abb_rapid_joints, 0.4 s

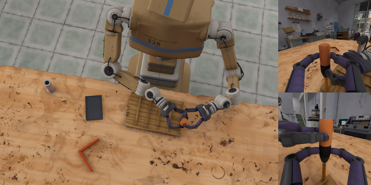R joints 51 4 -77 83 14 -18 134, 512 157 147, 63 78 -1, 78 -63 0, 23, tips 0 -19 130, 0 20 130. L joints 21 27 0 107 -52 1 134, 507 155 188, 60 -80 0, -80 -60 0, 23, tips 0 21 145, 0 -19 145. Torso joints 388. Base. Camera 995 -35 1742, -37 -4 -93, -16 99 2
T_ROB_R: MoveAbsJ [51.2,4.0,-77.4,83.0,14.1,-18.1,134.4], vmax, fine, tool0;
T_ROB_R: g_MoveTo 23.0;
T_ROB_R: Set_thumb [0.0,-19.2,129.5];
T_ROB_R: Set_index [0.0,20.4,129.9];
T_ROB_L: MoveAbsJ [21.4,26.8,-0.1,107.1,-52.4,1.2,133.7], vmax, fine, tool0;
T_ROB_L: g_MoveTo 23.1;
T_ROB_L: Set_thumb [0.0,20.8,145.0];
T_ROB_L: Set_index [0.0,-18.8,144.5];
Set_torso [387.9];
Set_base [0.0,0.0,0.0];

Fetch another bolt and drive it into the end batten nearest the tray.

T_ROB_R: MoveAbsJ [51.3,4.0,-77.4,83.0,14.0,-18.1,134.4], vmax, fine, tool0;
T_ROB_R: g_MoveTo 8.5;
T_ROB_R: Set_thumb [0.0,-3.8,121.7];
T_ROB_R: Set_index [0.0,-4.5,113.9];
T_ROB_L: MoveAbsJ [21.4,26.8,-0.2,107.0,-52.5,1.2,133.6], vmax, fine, tool0;
T_ROB_L: g_MoveTo 10.0;
T_ROB_L: Set_thumb [0.0,19.7,144.3];
T_ROB_L: Set_index [0.0,-16.5,144.1];
Set_base [0.1,0.1,0.0];
